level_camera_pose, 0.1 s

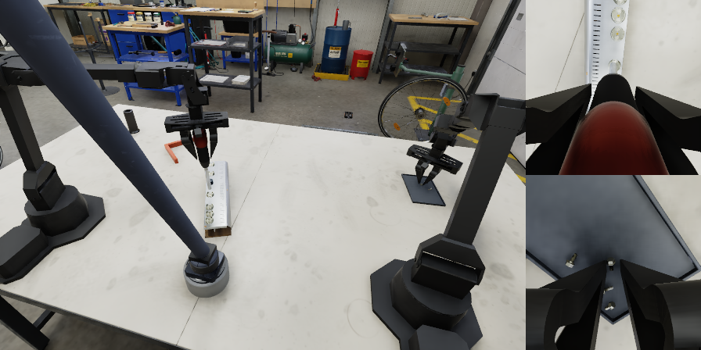R 542 554 702, 3 100 2, -67 0 74, 11. L -154 381 593, 3 100 -1, -99 3 -16, 35. Camera 571, 0 60 80, 100 -1 0
R635638426503600502433500574011 L461595398503600499401503484035

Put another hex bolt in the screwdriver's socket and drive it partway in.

R636638426502600502432500573011 L461595398503600498401503484024
